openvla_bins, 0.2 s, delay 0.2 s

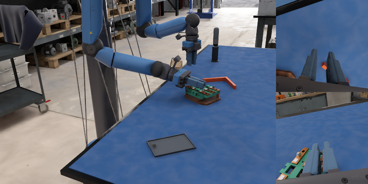R 283 -34 1241, 86 33 -39, -50 35 -79, 11. L 289 -159 1514, 5 92 39, 82 -26 51, 22. Base. Camera 559, -6 -92 -39

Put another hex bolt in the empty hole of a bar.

128 128 129 128 128 128 1 128 128 128 128 128 128 61 128 128 128
